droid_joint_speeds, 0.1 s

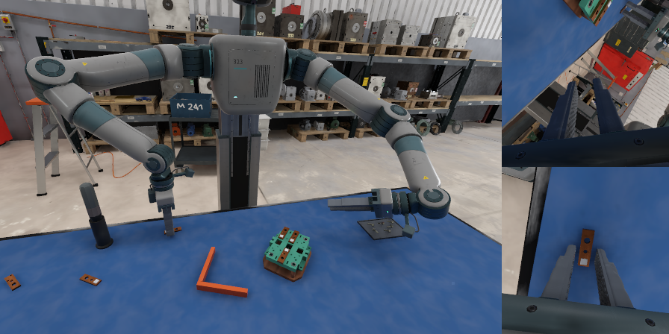R joints 81 60 -125 120 -119 57 -28, 424 -349 16, 0 0 -100, 99 14 0, 29. L joints 64 33 -90 54 -36 97 11, 551 175 124, -60 -72 -35, 32 -61 72, 23. Torso joints 770. Base. Camera 1069 -253 551, -86 24 -44, 25 97 4

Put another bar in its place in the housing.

[-0.03, -0.03, 0.01, -0.02, -0.02, -0.01, 0.03, 0.75, 0.00, 0.00, 0.00, 0.00, 0.00, 0.00, 0.00, 0.82, 0.000, 0.000, 0.000, 0.00]
